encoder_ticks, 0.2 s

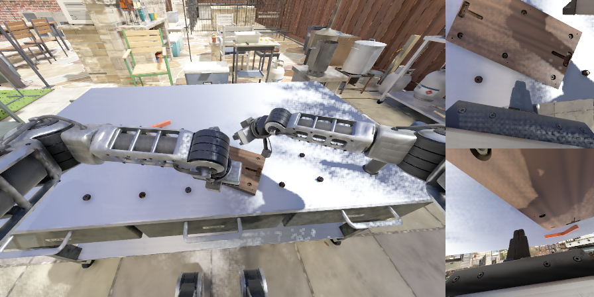R joints 72 39 -87 94 -122 39 24, 573 -77 66, 54 46 -70, -64 77 0, 0. L joints 77 18 -90 120 -123 92 87, 363 -6 80, 34 -8 -94, -24 -97 0, 0. Torso joints 337. Base. Head -2 45. Camera 121 -4 453, 71 -3 -71, -4 -100 0
2867,2493,1055,3116,662,2496,2324,0,2922,2258,1028,3417,650,3093,3033,0,337,0,0,2048,2021,2559

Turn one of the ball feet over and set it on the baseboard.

2867,2493,1055,3116,661,2496,2325,0,2932,2337,1038,3478,642,3042,2953,15,337,0,0,2048,2021,2559
